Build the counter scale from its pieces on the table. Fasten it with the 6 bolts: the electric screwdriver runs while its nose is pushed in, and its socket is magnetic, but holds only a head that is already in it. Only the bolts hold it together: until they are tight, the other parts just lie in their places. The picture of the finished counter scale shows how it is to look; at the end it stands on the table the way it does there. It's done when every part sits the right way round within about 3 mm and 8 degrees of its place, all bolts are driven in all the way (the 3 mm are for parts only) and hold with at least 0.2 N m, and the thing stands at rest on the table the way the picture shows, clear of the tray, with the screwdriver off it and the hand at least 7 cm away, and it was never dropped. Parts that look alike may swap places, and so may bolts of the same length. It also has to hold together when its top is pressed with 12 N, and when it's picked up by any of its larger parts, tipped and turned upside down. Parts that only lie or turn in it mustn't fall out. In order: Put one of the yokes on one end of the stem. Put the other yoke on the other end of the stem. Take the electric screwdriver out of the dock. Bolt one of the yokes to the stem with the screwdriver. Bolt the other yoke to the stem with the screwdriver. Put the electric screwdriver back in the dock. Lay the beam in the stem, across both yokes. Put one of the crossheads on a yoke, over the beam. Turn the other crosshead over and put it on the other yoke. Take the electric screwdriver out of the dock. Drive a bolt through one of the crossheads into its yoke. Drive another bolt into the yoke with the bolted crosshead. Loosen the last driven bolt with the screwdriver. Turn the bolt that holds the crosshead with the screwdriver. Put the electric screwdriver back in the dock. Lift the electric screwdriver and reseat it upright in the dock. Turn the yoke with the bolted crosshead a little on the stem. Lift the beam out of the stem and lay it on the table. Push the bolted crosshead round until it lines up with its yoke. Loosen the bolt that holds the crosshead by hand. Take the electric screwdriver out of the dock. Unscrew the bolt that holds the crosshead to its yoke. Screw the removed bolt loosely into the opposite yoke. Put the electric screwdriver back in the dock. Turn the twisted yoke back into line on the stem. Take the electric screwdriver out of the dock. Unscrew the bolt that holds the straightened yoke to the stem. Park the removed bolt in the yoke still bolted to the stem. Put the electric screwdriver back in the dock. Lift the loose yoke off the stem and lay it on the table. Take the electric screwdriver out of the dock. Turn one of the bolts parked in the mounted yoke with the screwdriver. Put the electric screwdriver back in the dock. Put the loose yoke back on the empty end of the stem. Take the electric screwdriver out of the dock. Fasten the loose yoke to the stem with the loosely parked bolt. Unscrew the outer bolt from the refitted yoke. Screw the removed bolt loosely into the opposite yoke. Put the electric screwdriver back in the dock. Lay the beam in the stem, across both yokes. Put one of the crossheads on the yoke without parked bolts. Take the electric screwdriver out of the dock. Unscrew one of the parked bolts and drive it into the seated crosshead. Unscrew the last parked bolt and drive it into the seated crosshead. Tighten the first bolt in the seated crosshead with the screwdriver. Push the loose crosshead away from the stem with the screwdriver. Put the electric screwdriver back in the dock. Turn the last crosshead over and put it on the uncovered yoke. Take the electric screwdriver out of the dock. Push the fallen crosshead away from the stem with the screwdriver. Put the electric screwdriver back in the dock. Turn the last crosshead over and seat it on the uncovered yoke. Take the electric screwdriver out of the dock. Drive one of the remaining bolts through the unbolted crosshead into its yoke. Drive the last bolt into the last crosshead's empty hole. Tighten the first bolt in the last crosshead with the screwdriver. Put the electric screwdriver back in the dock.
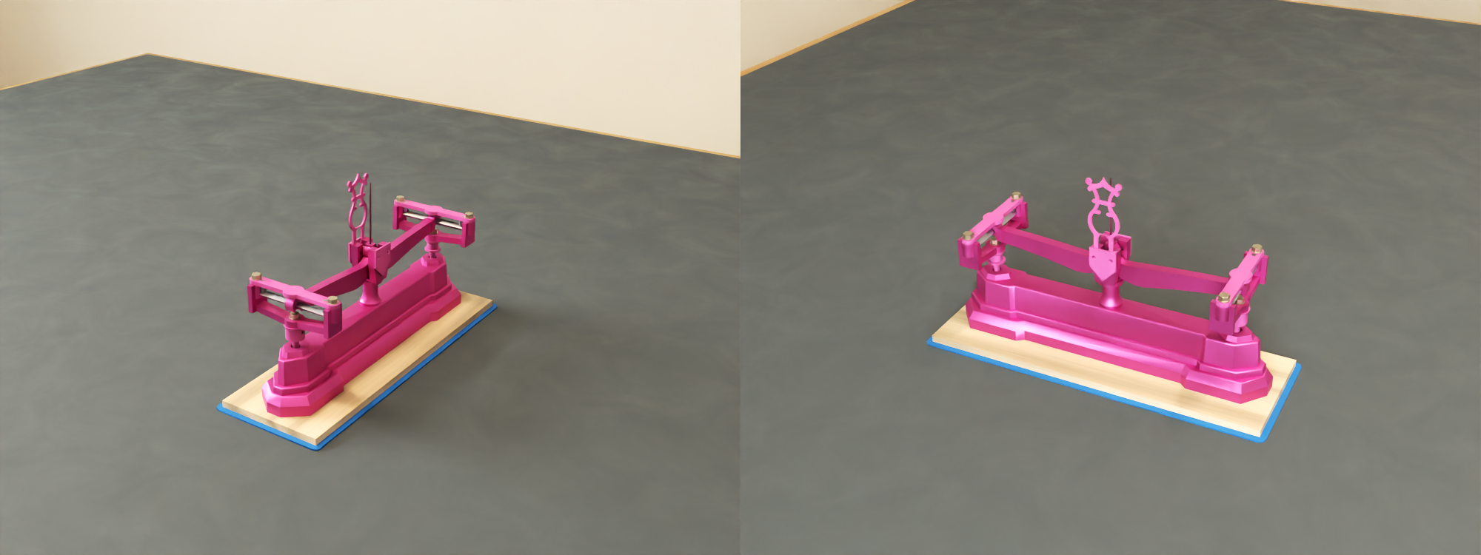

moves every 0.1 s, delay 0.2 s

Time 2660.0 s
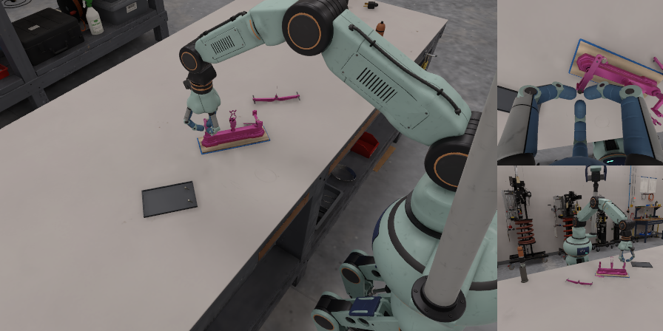C546 R465691464500600500600500506014t500485633i513507633m487508633e531588424

hold
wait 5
R500501500
R501502500
R501503500
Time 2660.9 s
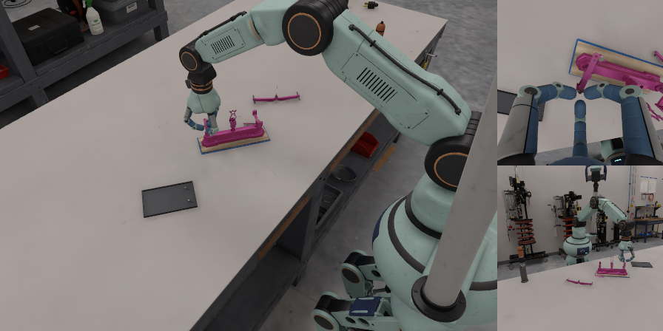C546 R465691464500600500600500505014t500485633i513507633m487508633e531588424

R500502500
hold
hold
hold
hold
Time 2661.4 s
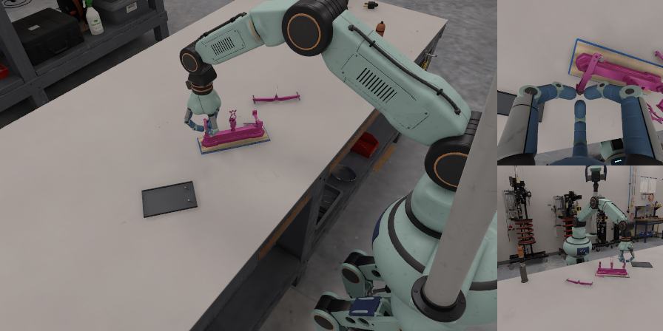C546 R465692464500600500600500505014t500485633i513507633m487508633e530588424

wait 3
Rt500502500i498499500m502499500
Rt500503498i497499498m503498498
Rt500505497i495497496m505497496
Rt500505497i493496496m507496496
Rt500503499i496498498m503498498
Rt500502500i497498499m503498499
Ri498499500m502499500
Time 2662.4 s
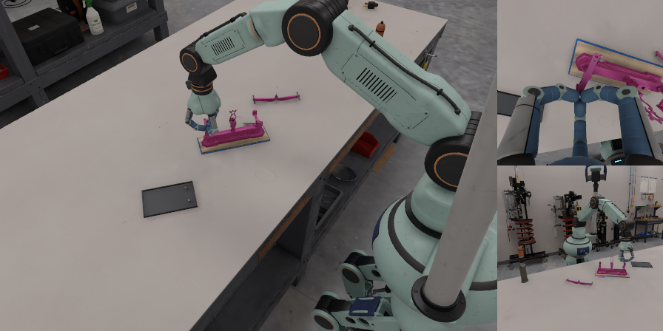C546 R465692464500600500600500505001t500491630i507504629m493504630e530588424

R500501500t500502499i497499499m503498499
Rt500503499i496498498m504498498
hold
Rt500503499
Ri495498498m505498498
Rt500503498
Ri495498497m505497497
Rt500504498
hold
R500501500
Ri494498497m506497497
R500501501
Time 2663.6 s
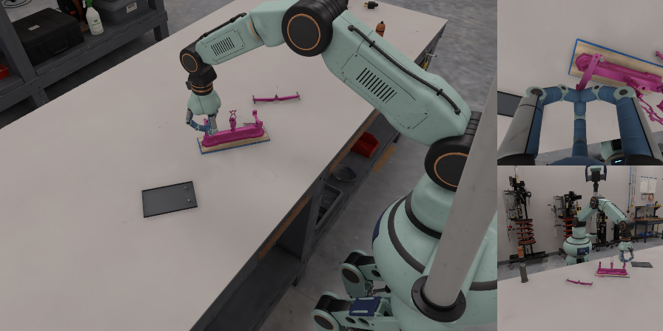C546 R465693464500600500600500505000t500493631i507503631m493504631e530588424

R500501501
Rt500504497i494497496m506497496
hold
hold
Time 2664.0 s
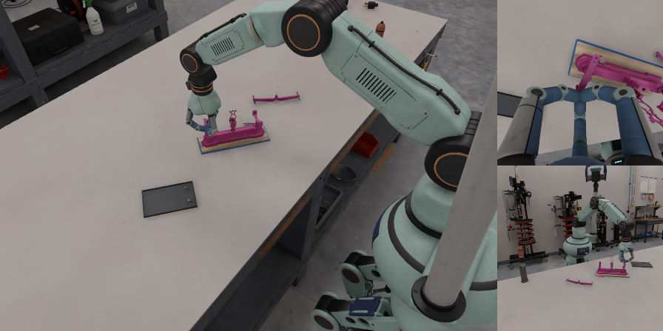C546 R465693465500600500600500505000t500493631i507503631m493504631e530589424

hold
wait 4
R500501500500499500500
R500501500500491500500
R500500500500479500500
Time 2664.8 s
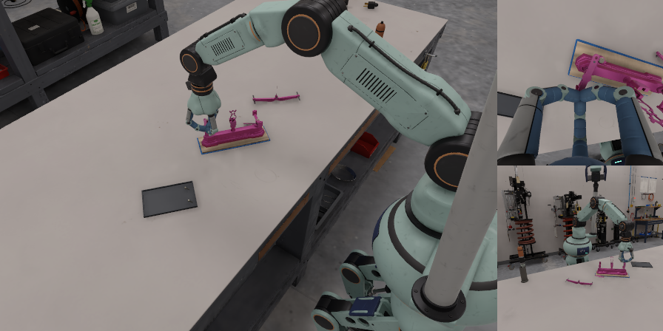C546 R465693465500600500600500506000t500493631i507503631m493504631e530589424

R500500500500466500500
R499500500500455500500
R499500500501450500500
R500500500501449500500
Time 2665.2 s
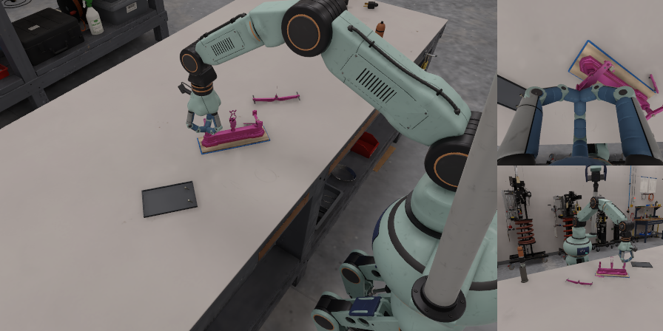C546 R465693465500600500585500552000t500493631i507503631m493504631e530589424

R500500500500450500500
R500500500500450500500
R500501500500449500500
R500501500500449500500
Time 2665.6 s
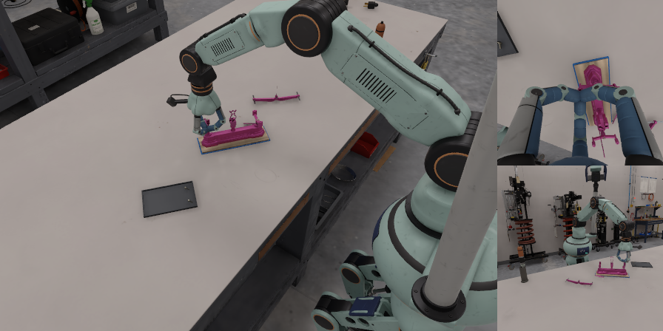C546 R465693465500600500524500597000t500493631i507503631m493504631e530588424

R500500500500449500500
R500500500500449500500
R500500500500450500500
R500501500500449500500
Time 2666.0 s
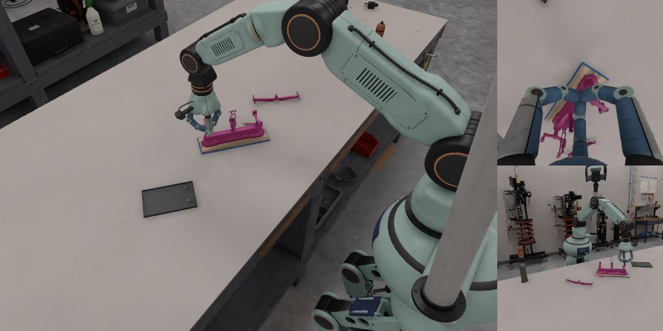C546 R465693465500600500458500591000t500493631i507503631m493504631e530588424

R500501500501449500500
R500501500501449500500
R500500500500449499500
R500500501500450499500
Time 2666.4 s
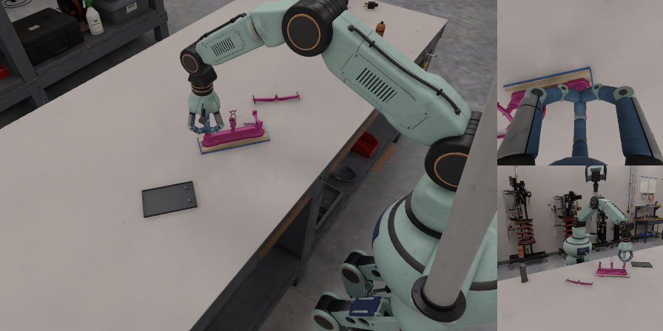C546 R465693465499600500403499525000t500493631i507503631m493504631e530588424

R500500501500449500500
R500500500500449500500
R500500500501449500500
R499501500501449500500
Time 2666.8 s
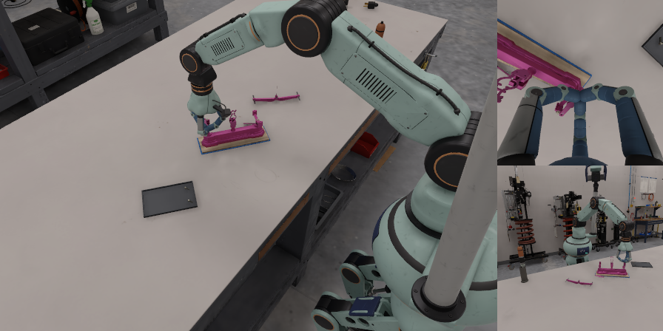C546 R465693465500600499409500459000t500493631i507503631m493504631e530589424

R500501500500450500500
R500500500500450500500
R500500500500449500500
R500501499500450500500
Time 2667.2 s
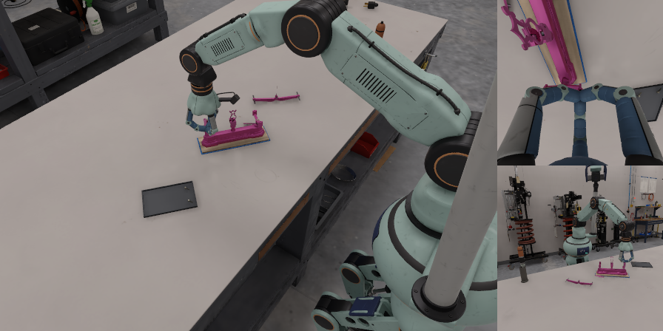C546 R465693465500600500473500404000t500493631i507503631m493504631e530589424

R501501500500459500500
R500500500501470500500
R500500500501484500500
R500501500500495500500
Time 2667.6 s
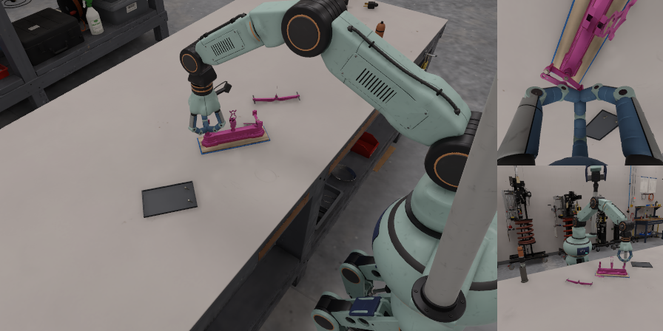C546 R465693465500600500535500406000t500493631i507503631m493504631e530589424

hold
hold
hold
hold
hold
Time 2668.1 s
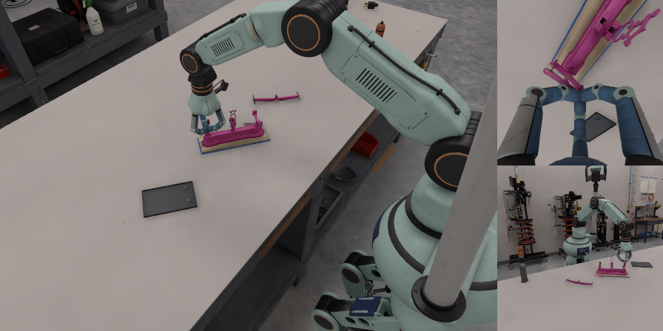C546 R465693465500600500539500408000t500493631i507503631m493504631e530589424

hold
R500500500t500502498i496499497m504498497
Rt500497500i501502500m499501500
Rt500493501i505504501m495503501
Rt500493501i506504501m494504501
Ri505503501
hold
R500499500
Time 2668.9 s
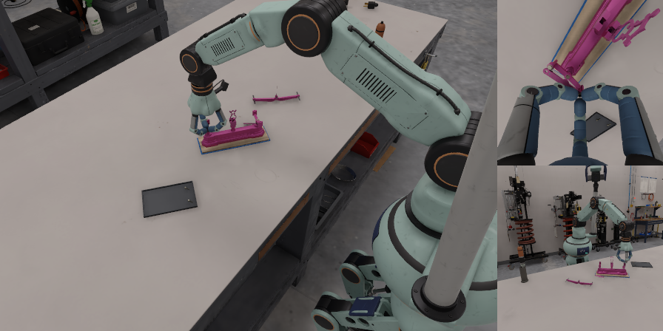C546 R465693465500600500539500408011t500486632i512506632m489507632e530589424

hold
R500498500
R500497500
R500496500
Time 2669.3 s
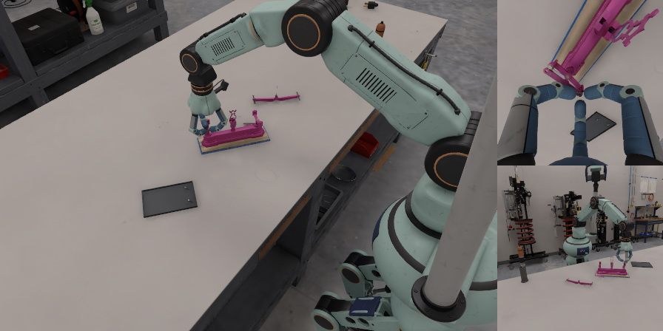C546 R465693465500600500539500408014t500485632i513507632m487508632e530588424

hold
hold
hold
hold
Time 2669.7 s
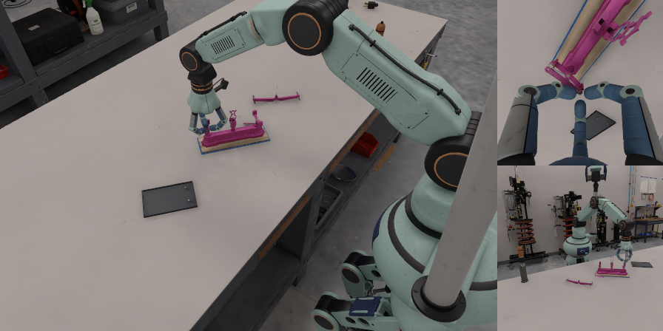C546 R465692465500600500539500408014t500485632i513507632m487508632e531588424

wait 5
R500499500500508500500
R500499500500518500500
R500500499500530500500
R500501500500541500500
R500500500500546500500
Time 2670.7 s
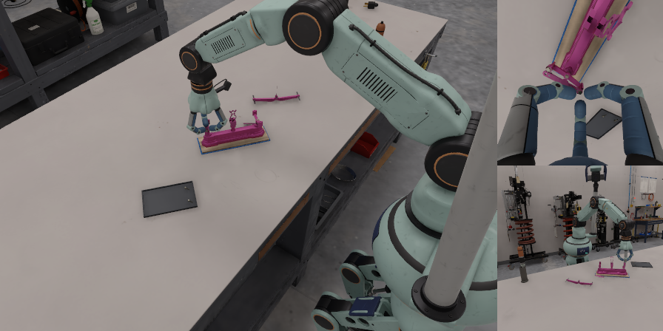C546 R465691465500600500513500401014t500485632i513507632m487508632e531588424

R500500500499547500500
R500500500499547500500
R501501500500547500500
R500500500500547500500
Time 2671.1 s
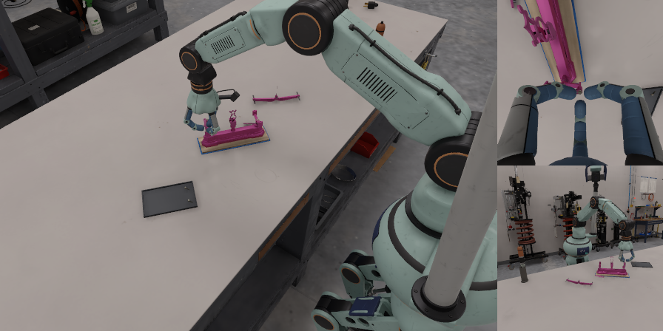C546 R465691465500600500453500412014t500485632i513507632m487508632e531588424

R500499500500547500500
R500500500500547500500
R500500500500547500500
R500500500500548500500
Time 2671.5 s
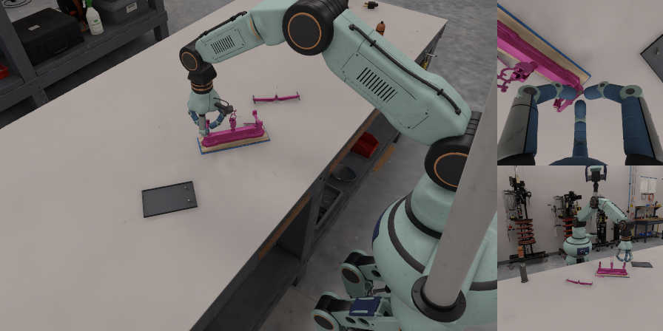C546 R465691465500600500404500474014t500485632i513507632m487508632e531587424

R499500500500548500500
R499500500499547500500
R500500500499546501500
R500500501500547501500
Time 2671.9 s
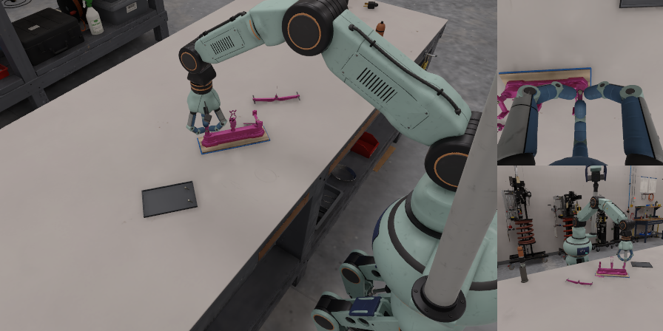C546 R465691465500600500407500537014t500485632i513507632m487508632e530588424

R500500500500547500500
R500500500500547500500
R500500500500547500500
R500500500500547500500
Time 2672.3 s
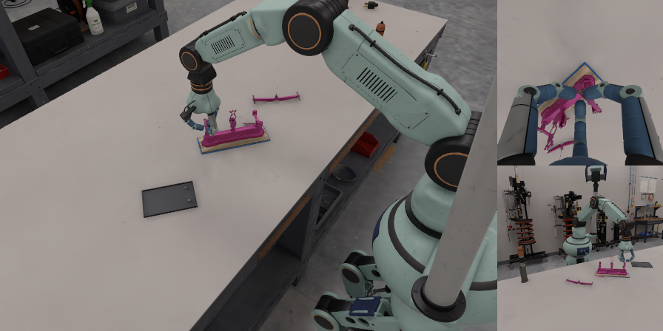C546 R465691465500600500454500589014t500485632i513507632m487508632e530588424

R500500500500547500500
R500499500500547500500
R500499500500547500500
R500500500500547500500
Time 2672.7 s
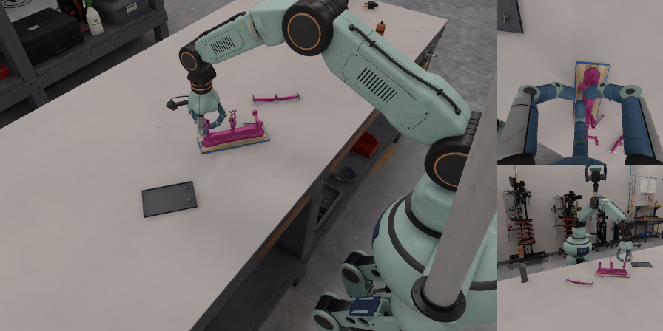C546 R465691465500600500533500594014t500485632i513507632m487508632e530588424

R501500500500547501500
R500500500500548501500
R500500500500547500500
R500501500500538500500
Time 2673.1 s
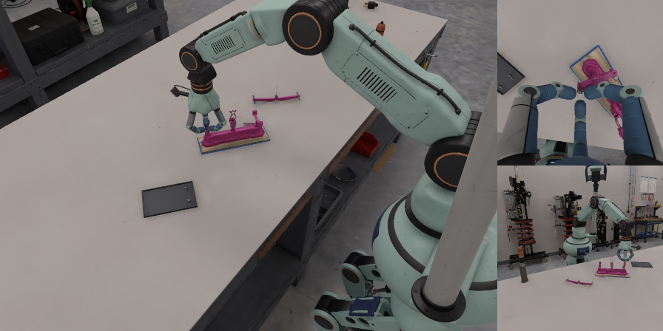C546 R465691465500600500587500549014t500485632i513507632m487508632e531587424

R500501500500528500500
R500500500500517500500
hold
hold
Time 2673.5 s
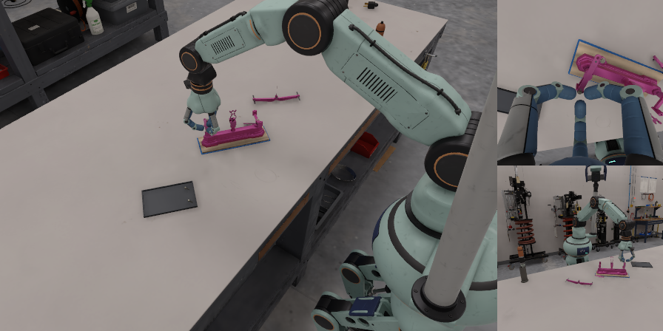C546 R465691465500600500600500506014t500485632i513507632m487508632e530588424

hold
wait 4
R500501500
R500502500
R500503500
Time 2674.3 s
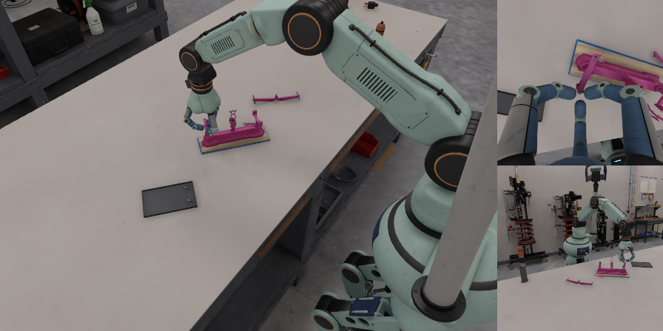C546 R465692465500600500600500505014t500485632i513507632m487508632e530588424

hold
R500501500
hold
hold
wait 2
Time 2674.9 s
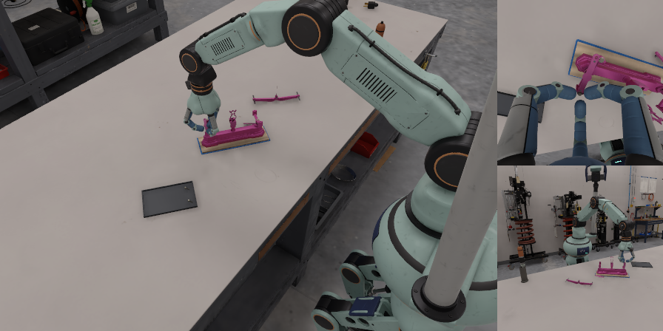C546 R465692465500600500600500506014t500485632i513507632m487508632e530588424

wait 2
Rt500503500i498499500m501499500
Rt500502499i498499499m502499499
Rt500504498i495498497m504497497
Rt500505497i493496496m507496496
Rt500504498i495497497m505497497
hold
Rt500502500i497499499m503498499
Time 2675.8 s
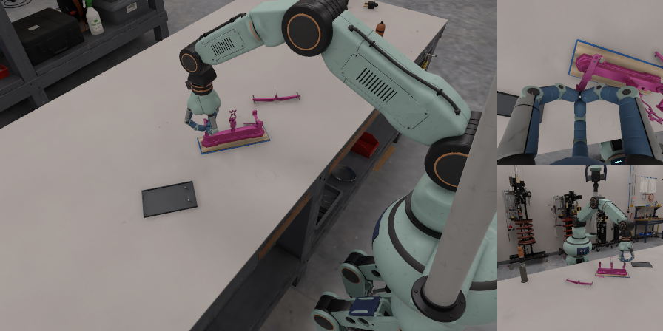C546 R465692465500600500600500506002t500490630i508504629m492505629e530588424

hold
Ri497499499
R500501500t500502500m503498499
Rt500503499i496498498m504498498
Ri495498498m505498498
Rt500503498m505497497
Ri495498497
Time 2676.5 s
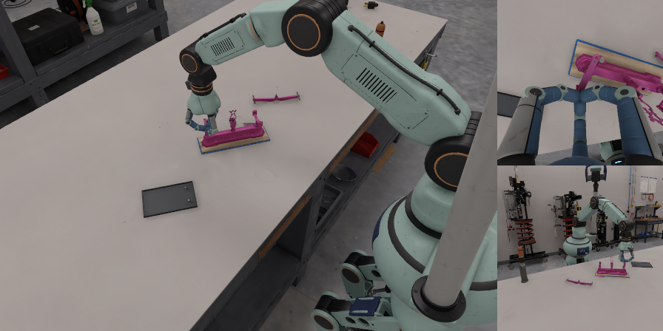C546 R465693465500600500600500506000t500493631i507503631m493504631e530588424

Rt500504498
hold
hold
Ri494498497m506497497
R500501500
hold
hold
Rm506497496
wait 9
R500500500500494500500
R500500500500484500500
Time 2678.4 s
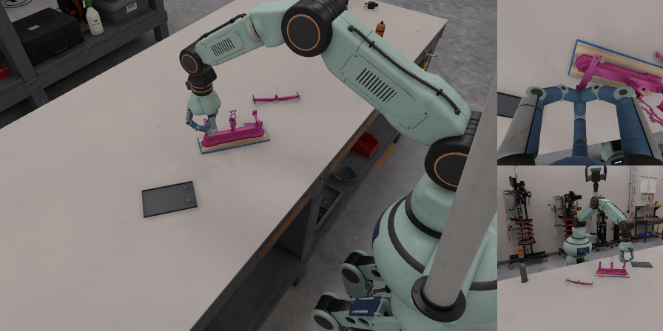C546 R465693465500600500600500506000t500493631i507503631m493504631e530588424

R500500500500471500500
R500500500500459500500
R500500500500452500500
R500500500500449500500
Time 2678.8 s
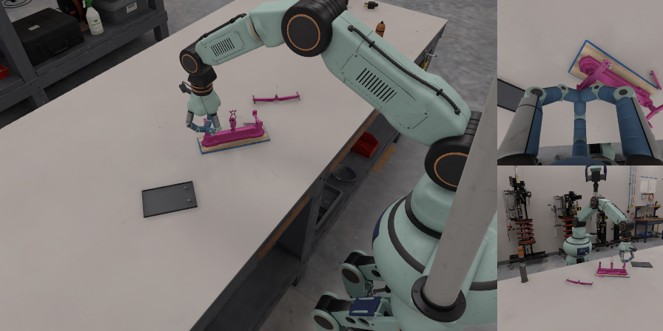C546 R465693465500600500589500546000t500493631i507503631m493504631e530588424

R500500500500449500500
R500500500500449500500
R500500500500449500500
R500500500500449500500
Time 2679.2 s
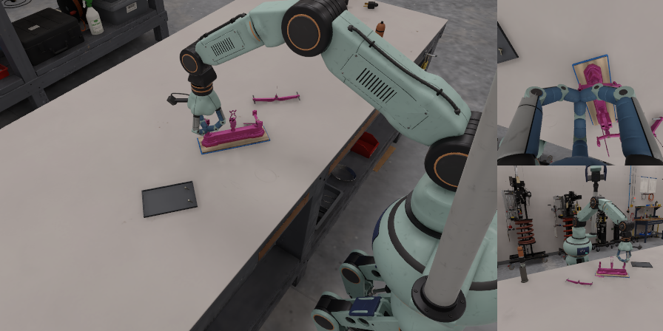C546 R465693465500600500531500595000t500493631i507503631m493504631e530588424

R501500500500449500500
R501501500500449500500
R500500500501449500500
R499500500501449500500t500504498
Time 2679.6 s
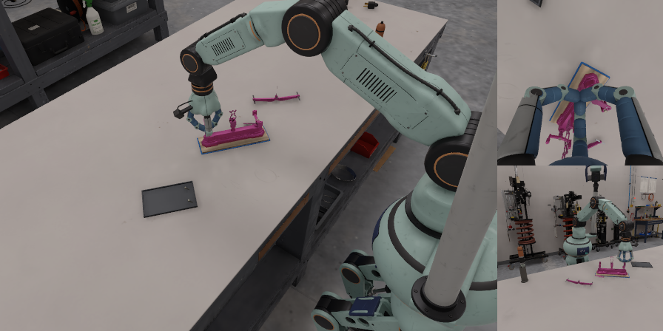C546 R466693465500600500465500594000t500493631i507503631m493504631e530588424

R500500499500449499500
R500500500500449499500i494497496
R500501500500450500500
R500501500500449500500t500504497
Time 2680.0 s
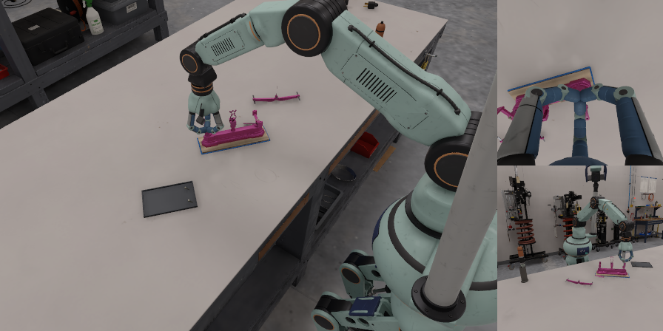C546 R465693464500600500405500532000t500493632i507503631m493504631e530588424

R500501500500449500500
R500500500500449500500
R500500500500449500500
R500500501501449500500
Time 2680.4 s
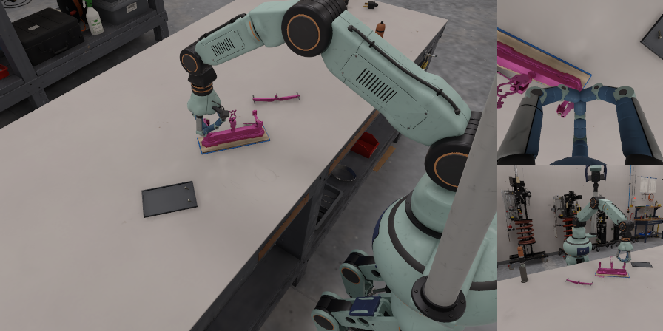C546 R465693464500600499410500457000t500493631i507503631m493504631e530588424

R500500501501449500500
R500501500500449500500
R500501500500449500500
R500501500500450500500
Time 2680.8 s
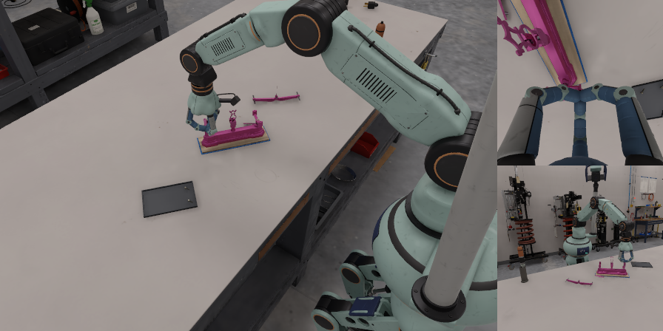C546 R465693465500600500458500409000t500493631i507503631m493504631e530588424

R500501500500455500500
R500501500501465500500
R500501499501478500500
R500501499500491500500
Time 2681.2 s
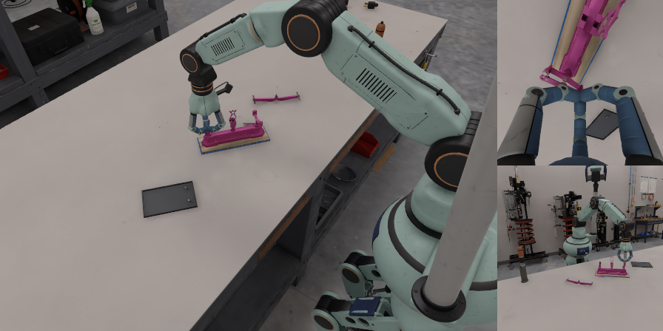C546 R465693465500600500532500405000t500493631i507503631m493504631e530588424

hold
R500501501500500500500
hold
hold
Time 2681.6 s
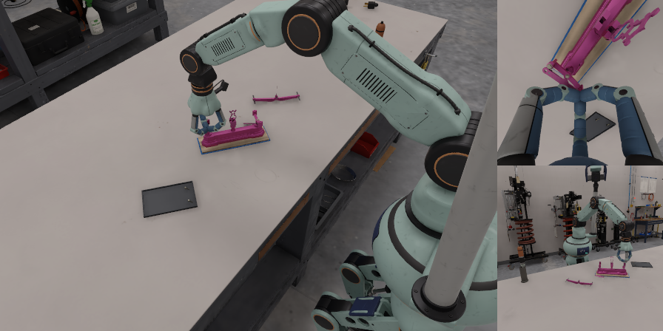C546 R465693465500600500540500408000t500493631i507503631m493504631e530588424

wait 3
Rt500503498i494498497
R499500499t500499499i498500498m501499498
Rt500494501i504503501m496502501
Rt500493501i506504501m494504501
hold
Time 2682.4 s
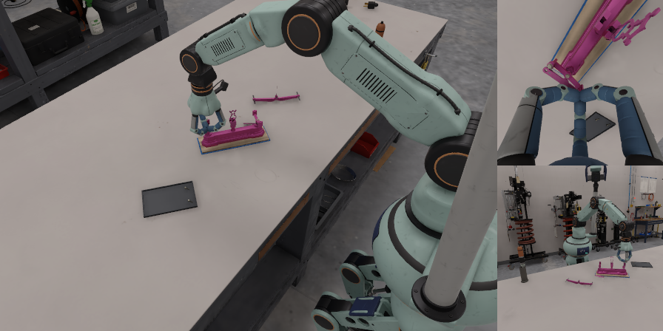C546 R465693464500600500540500408000t500492631i507503631m493504631e530588424

Ri503502501
hold
hold
hold
R500499500
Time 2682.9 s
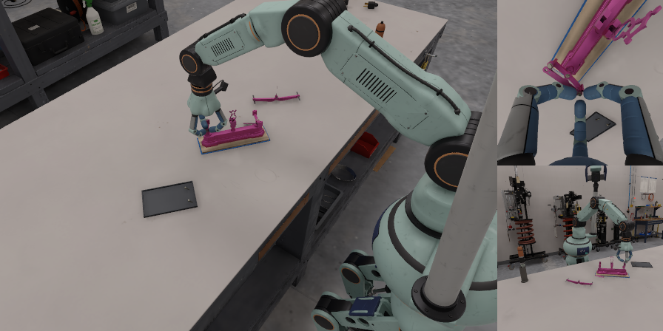C546 R465693464500600500539500408013t500485632i513507632m487508632e530588424

R500498500
R500497500
R500497500
R500498501
R500498501
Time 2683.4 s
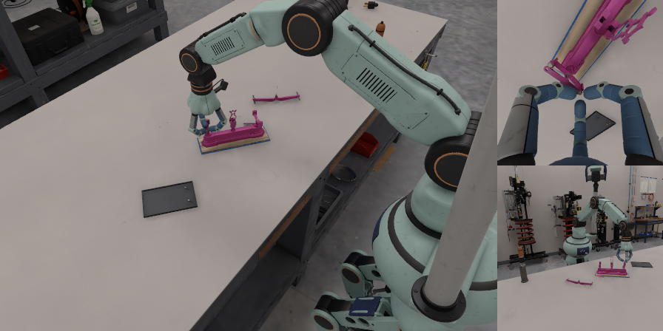C546 R465692464500600500539500408013t500485632i513507632m487508632e530588424

hold
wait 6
R500499500t500496500i504503500m496502500
R500497500
R500494500500504500500t500493500i506504500m494503500
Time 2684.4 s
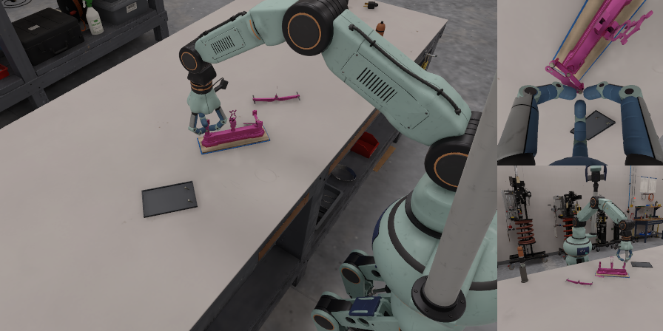C546 R465691465500600500539500408014t500485632i513507632m487508632e531588424

R500493500500512500500
R500495500500523500500
R500498500500536500500
R500499500499543500500
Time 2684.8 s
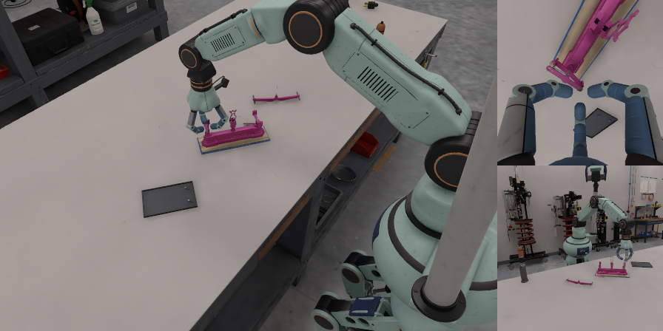C546 R465689465500600500532500405027t500478633i518511632m482510632e531587424

R500500500499546500500
R500500500500547500500
R500500500500547500500
R500500500500547500500
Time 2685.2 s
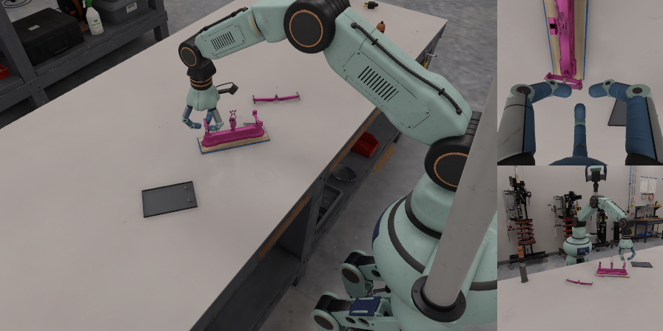C546 R465689465500600500462500407029t500478632i520511633m481511632e531586423

R501500500500547500500
R500500500500546500500
R500500500499546500500
R500500500499547500500
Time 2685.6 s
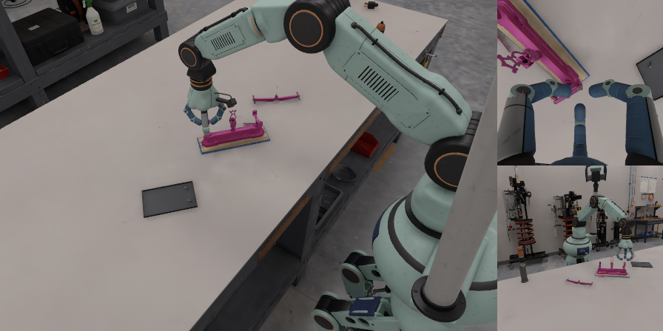C546 R465688465500600500411500455029t500478632i520511633m481511632e531586423

R500500500500547500500
R499500500500546500500
R500500500500547500500
R500500500500543500500
